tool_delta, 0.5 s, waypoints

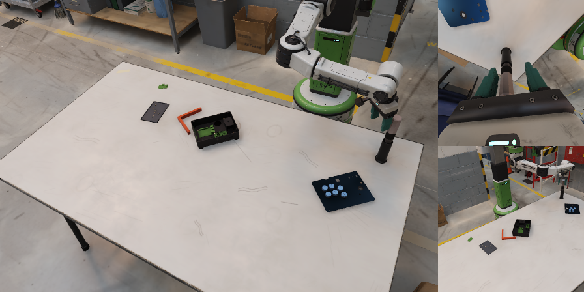R 523 921 943, 14 99 7, -26 -3 96, 58. Base. Camera 1897, -7 73 68, 100 9 0

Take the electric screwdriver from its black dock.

R441484454504516510500 B500500500
